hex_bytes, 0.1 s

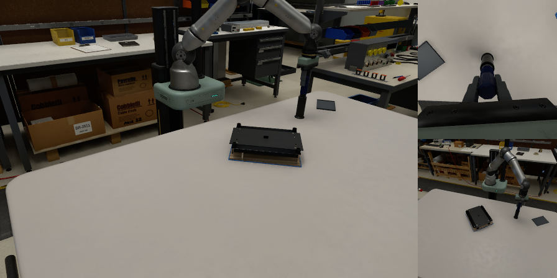R 458 398 1368, 0 100 0, -73 0 -69, 29. Base. Camera 576, 0 46 89, 100 -1 0

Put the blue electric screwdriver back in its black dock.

7FE7FE80C800800800FF8800800800
